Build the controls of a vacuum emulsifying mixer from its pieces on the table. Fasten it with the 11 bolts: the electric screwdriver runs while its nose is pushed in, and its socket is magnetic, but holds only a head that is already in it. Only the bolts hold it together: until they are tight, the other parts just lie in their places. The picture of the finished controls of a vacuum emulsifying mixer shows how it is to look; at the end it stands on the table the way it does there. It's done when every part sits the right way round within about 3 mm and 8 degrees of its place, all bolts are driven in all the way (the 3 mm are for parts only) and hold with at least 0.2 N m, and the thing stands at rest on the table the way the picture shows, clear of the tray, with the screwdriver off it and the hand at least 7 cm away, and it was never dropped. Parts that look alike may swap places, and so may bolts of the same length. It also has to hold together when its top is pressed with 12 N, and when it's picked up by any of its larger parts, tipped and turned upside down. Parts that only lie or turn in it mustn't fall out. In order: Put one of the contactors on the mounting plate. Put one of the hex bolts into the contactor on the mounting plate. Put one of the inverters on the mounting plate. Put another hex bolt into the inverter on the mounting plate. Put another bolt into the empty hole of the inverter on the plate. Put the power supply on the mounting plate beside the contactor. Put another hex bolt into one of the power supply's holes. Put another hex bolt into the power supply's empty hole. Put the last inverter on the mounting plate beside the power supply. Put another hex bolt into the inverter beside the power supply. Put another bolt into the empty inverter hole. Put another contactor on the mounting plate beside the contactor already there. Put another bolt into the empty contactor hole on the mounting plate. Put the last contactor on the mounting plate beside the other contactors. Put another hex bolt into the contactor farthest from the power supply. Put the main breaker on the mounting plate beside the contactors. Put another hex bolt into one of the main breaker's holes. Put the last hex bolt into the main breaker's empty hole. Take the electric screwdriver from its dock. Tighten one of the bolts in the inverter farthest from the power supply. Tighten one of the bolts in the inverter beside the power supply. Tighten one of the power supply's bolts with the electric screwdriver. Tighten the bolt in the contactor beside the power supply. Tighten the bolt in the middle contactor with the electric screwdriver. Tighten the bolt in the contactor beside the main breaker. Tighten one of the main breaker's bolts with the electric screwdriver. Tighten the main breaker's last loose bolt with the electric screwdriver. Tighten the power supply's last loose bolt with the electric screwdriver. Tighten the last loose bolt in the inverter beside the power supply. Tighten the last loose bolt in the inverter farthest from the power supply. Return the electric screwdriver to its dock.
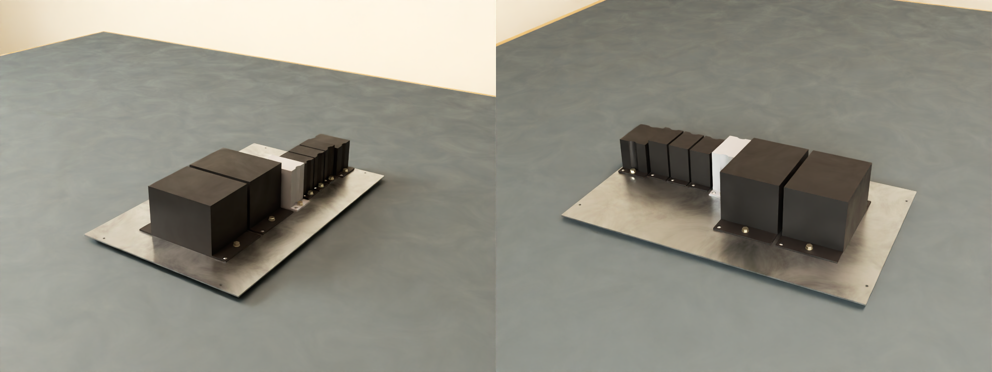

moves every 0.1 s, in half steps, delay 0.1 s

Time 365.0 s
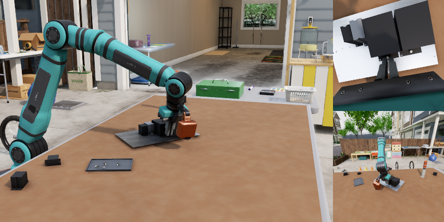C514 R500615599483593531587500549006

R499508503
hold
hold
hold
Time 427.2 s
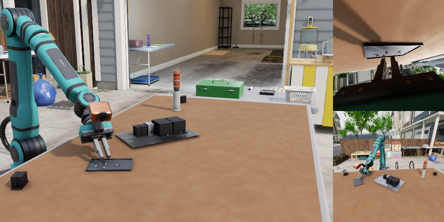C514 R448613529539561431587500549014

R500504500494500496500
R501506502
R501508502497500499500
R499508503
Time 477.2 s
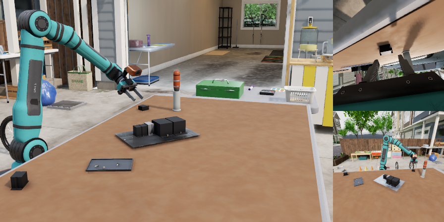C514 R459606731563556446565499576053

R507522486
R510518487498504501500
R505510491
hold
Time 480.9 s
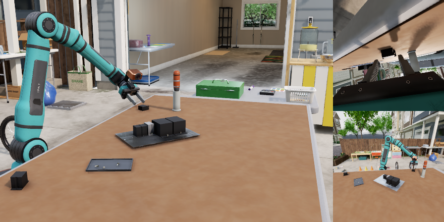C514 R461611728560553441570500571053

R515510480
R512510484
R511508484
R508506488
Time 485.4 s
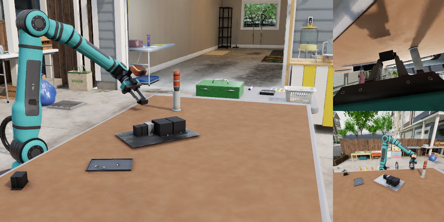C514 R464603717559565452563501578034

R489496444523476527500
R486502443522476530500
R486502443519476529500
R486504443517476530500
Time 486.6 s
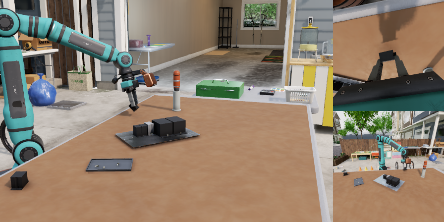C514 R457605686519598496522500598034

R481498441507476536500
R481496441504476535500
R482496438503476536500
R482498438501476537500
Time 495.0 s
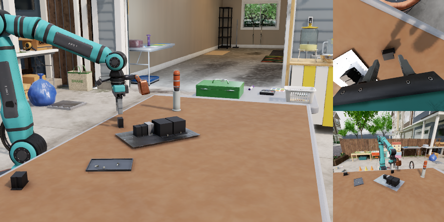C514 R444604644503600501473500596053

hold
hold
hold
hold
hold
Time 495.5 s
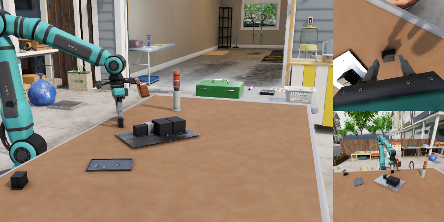C514 R444606644504600501473500596053

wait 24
R500508500
R500520500
R500530500
R500534500
R500532500
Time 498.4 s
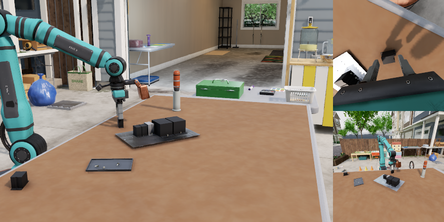C514 R445610644504600501473500596053

R500528500
R500522500
R499516498
R500512500
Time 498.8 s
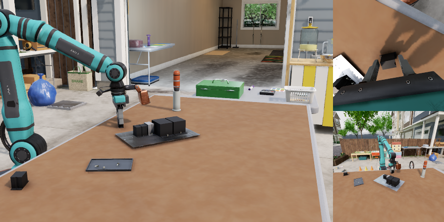C514 R445615644504600501473500596053

R498508501
hold
hold
R498498501502500499460
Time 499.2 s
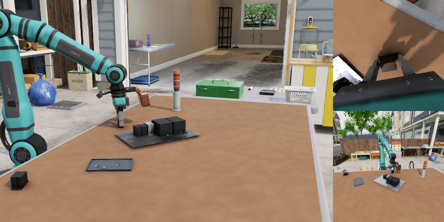C514 R445617644504600501473500596053

R498498501502500499460
R498498501500500500460
R498498501500500500490
R498498501500500500490
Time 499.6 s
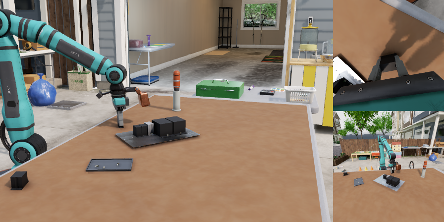C514 R445617644504600501473500596035

R497498499500500500490
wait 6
R500498500
hold
hold
hold
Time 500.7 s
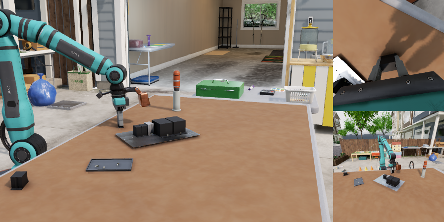C514 R445617644504600501473500596035

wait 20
R498494501
R498478501
R500460496
R505444481500496500500
R511440460500492500500
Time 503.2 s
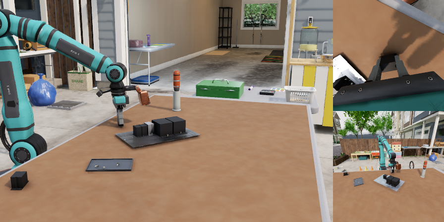C514 R445612643504600501473500596035

R521448432500488500500
R529458411500484500500
R536466397500482500500
R539470394500482500500
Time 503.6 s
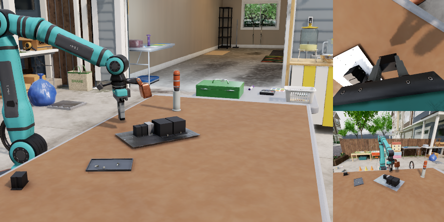C514 R449604631504600502465499594035

R540472391497482499500
R538472392497482499500
R534478398497484499500
R530490413500486500500
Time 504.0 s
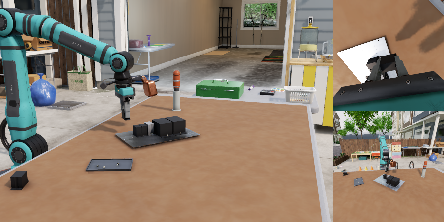C514 R457598609504600502454500589035

R521512438
R514530463
R506536484
R502536495
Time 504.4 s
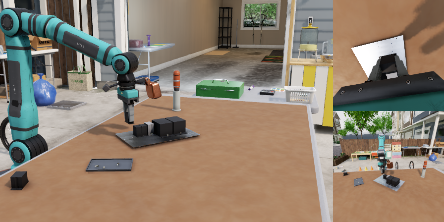C514 R461602601504600503451499587035

R498536501
R498534501
R499532503
R499526503
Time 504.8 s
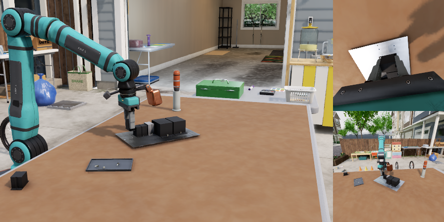C514 R461608600504600503451500587035

R499516503
hold
hold
hold
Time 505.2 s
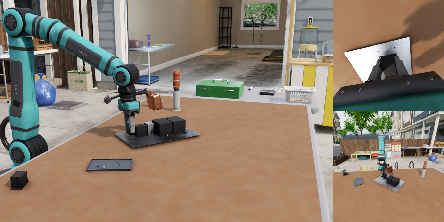C514 R461611601504600503451500587035

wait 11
R498500501
R503506503
R509512505
R509514505
R503512503
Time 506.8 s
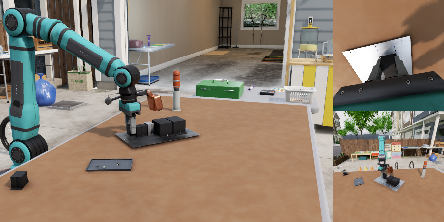C514 R462613601504600502451500587035

R498508501
R498506501
hold
R500502500
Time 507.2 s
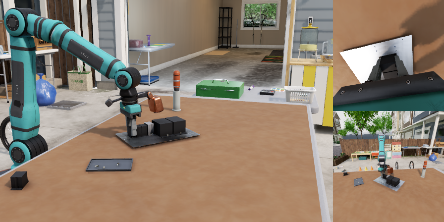C514 R462615601504600502451500587035

hold
hold
hold
hold
hold
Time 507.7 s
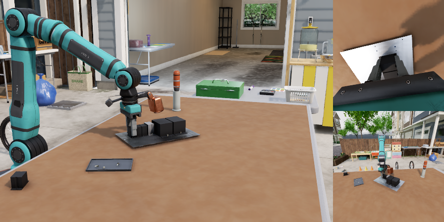C514 R463615601503600502451500587035

hold
hold
hold
hold
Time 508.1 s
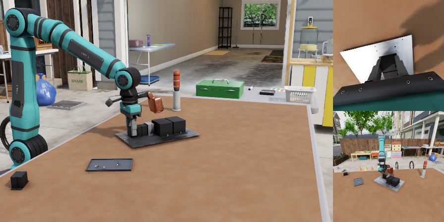C514 R463615601503600502451500587035

hold
hold
hold
hold
R498502501499500498515
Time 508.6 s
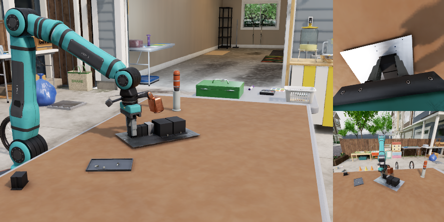C514 R463615601503600502451500587035

R498502501499500498508
hold
hold
hold
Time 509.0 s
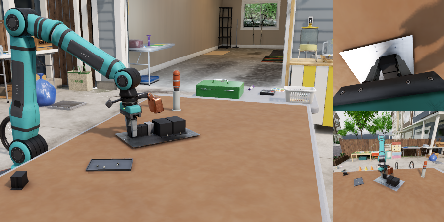C514 R462615601504600502451500587043

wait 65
R500488500
R500472500
R497456499
R496448500
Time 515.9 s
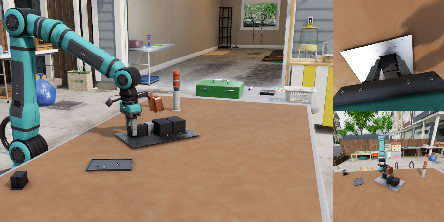C514 R463613601504600502451500587043

R497444497500502500500
R497442493502508499500
R497444484503518497500
R499454477503528492500
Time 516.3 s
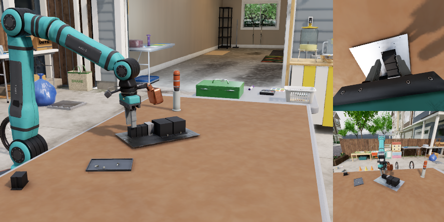C514 R462603600505600502453500588043

R501468471502536490471
R502480469504540489500
R500488465504542489500
R499494463501542488500
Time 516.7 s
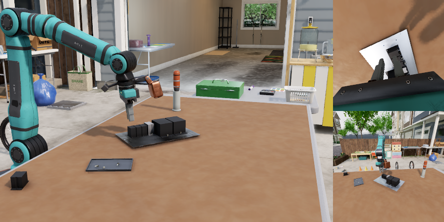C514 R463597594512599503478499597014

R499498463499542487500
R499500463499542487500
R500500461499542487500
R502500460499542487500
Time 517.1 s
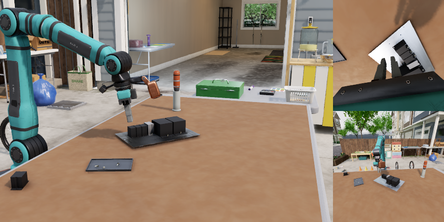C514 R463597588519598500501500600014

R502500460497542488500
R500500461497542488500
R499500459495542489500
R499500459495542489500
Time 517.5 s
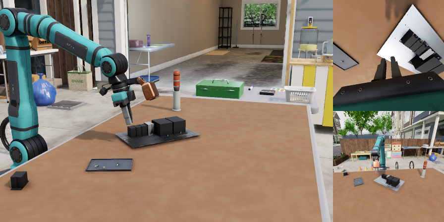C514 R463598580525597493528499596014

R499500459493542490500
R499500459493542490500
R498500460493542490500
R498500460492542491500
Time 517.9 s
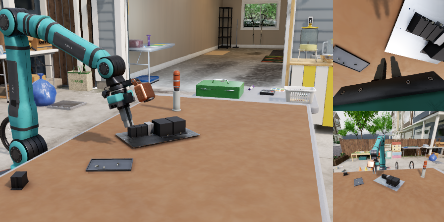C514 R463598573528594483552500585014

R498500460492542491500
R497500458490542491500
R497500458490542491500
R495500459490542493500
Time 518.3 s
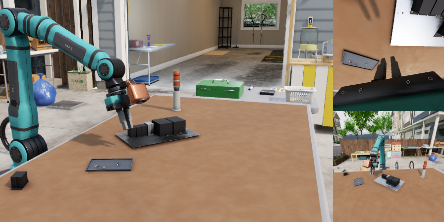C514 R463599565527592471573500568014

R495500459490542493500
R495500459489544494500
R493500459487544495500
R493500459487542495500
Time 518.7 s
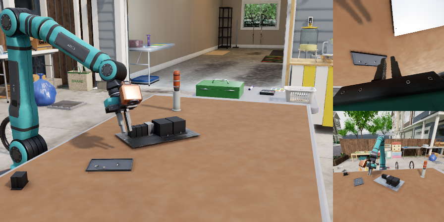C514 R463599557522589459589499546014

R492500458488542497500
R493500459488542497500
R494500461488542499500
R494500461488542499500
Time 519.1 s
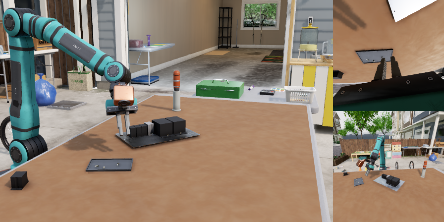C514 R461600549510585448598499518014

R492498462487544499500
R491498460487544501500
R492500462487542501500
R491504460488540503500
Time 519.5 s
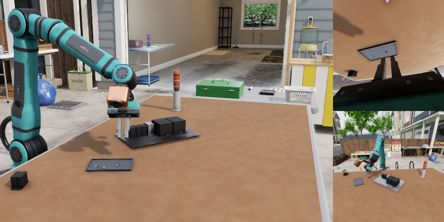C514 R460600541495580441600499491014

R491510460490534502500
R491520460491530504500
R494524466495520502500
R495528474496512502500
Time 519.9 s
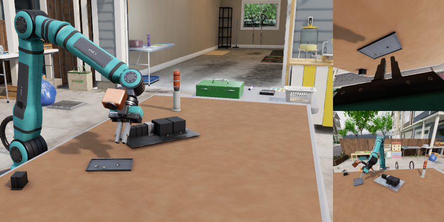C514 R459603535483577439596500473014

R495520485
R496512495
hold
hold
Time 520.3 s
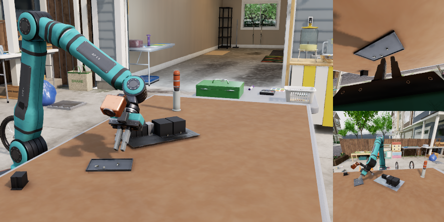C514 R459607532481577439595500470014

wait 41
R498498501
R497502497496500502500
R497508493490500502500
R496512491486500504500
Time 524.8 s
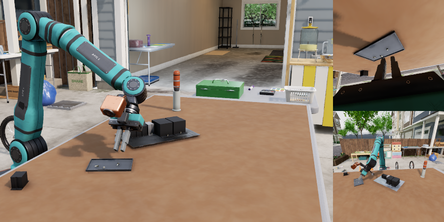C514 R459608531480575437595500470014

R496512491483500505500
R493514490481500506500
R494516492479500507500
R496514491481500506500
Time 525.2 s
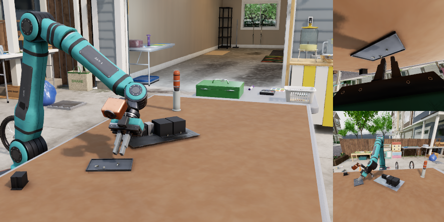C514 R458611529478567429595500470014

R499512494483498505500
R498512496485498505500
R497514499488500503500
R497512499492500501500
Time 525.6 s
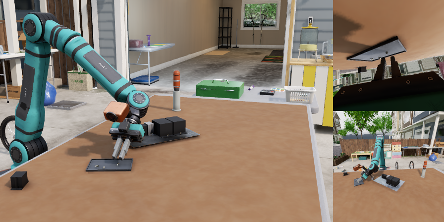C514 R458613528476560423596500471014

R497512499
R498510501
R499508503
R499504503
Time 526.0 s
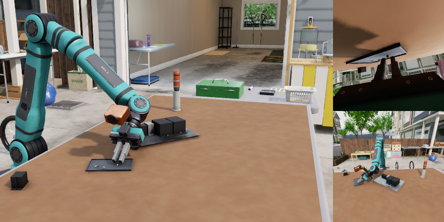C514 R458616528476557422596500471014

hold
hold
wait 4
R498496501500500500486
hold
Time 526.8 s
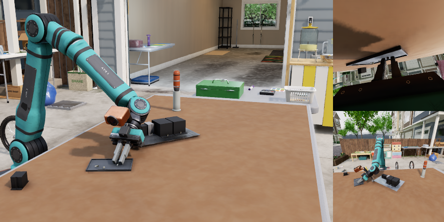C514 R458616528476558422596500471014

hold
R499498503
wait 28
R496488502
R495470504
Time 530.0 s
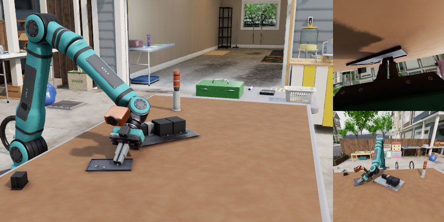C514 R458616528476558422596500471006

R491454510502494499500
R487448521504486498500
R484454529508474499500
R484466533510466498500
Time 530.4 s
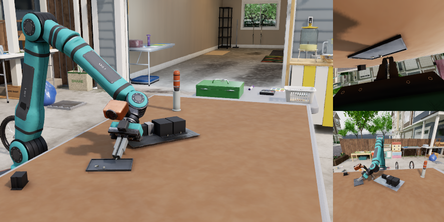C514 R456608531482559422598500478006

R487478534514460496500
R487486534514458498500
R487488534514458498500
R487490534515458500500
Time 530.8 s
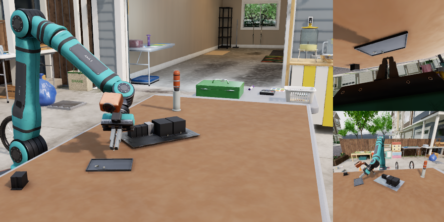C514 R453605536502566425600500503006

R487494534513458501500
R487494534514456503500
R485498535514456503500
R485496535514458503500
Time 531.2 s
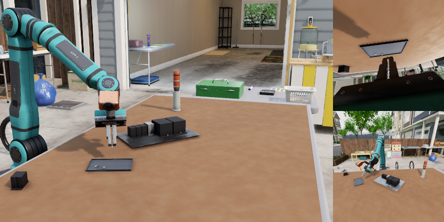C514 R451605542518572433596501527006

R484498533512460503500
R486496532513462505500
R485498531511464506500
R487498530511466506500
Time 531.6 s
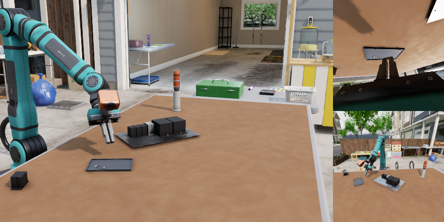C514 R449605548531578445587500550006

R486500528510466507500
R484498529510466507500
R482500530510464507500
R483498531508462508500
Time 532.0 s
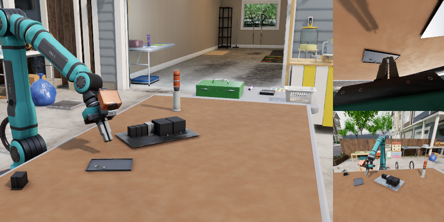C514 R446605553539583459572500569006

R484498533508460509500
R483500536509458511500
R482500538509458511500
R482500538507458512500
